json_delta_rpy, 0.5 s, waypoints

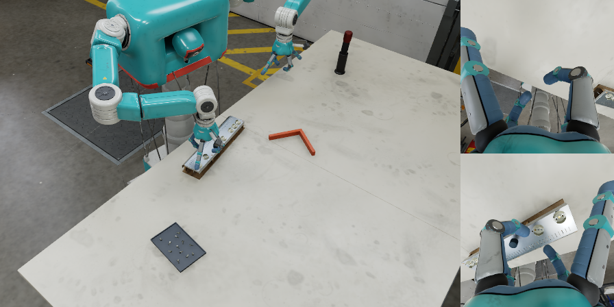R 464 -196 77, 0 0 -100, -85 -53 0, 34, tips 0 -24 112, 96 0 108, 0 23 112, -90 0 113. L 338 289 139, 0 0 -100, 99 -12 0, 30, tips 0 22 111, 96 0 108, 0 -22 111, -93 0 112. Base. Camera 1307 -829 1091, -54 47 -70, 66 75 0

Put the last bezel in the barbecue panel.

{"right": {"position": {"x": -4.1, "y": -1.1, "z": -4.4}, "rotation": {"roll": -0.1, "pitch": 0.2, "yaw": -31.7}, "thumb": {"thumb_x": 0.0, "thumb_y": 0.1, "thumb_z": 0.1}, "index": {"index_x": 0.1, "index_y": 0.0, "index_z": 0.3}, "middle": {"middle_x": 0.0, "middle_y": 0.2, "middle_z": 0.1}, "ring": {"ring_x": -3.6, "ring_y": 0.0, "ring_z": -3.4}}, "left": {"thumb": {"thumb_x": 0.0, "thumb_y": -0.5, "thumb_z": 0.0}, "index": {"index_x": -0.3, "index_y": 0.0, "index_z": 0.3}, "middle": {"middle_x": 0.0, "middle_y": -0.1, "middle_z": -0.1}, "ring": {"ring_x": -2.8, "ring_y": 0.0, "ring_z": -2.7}}}
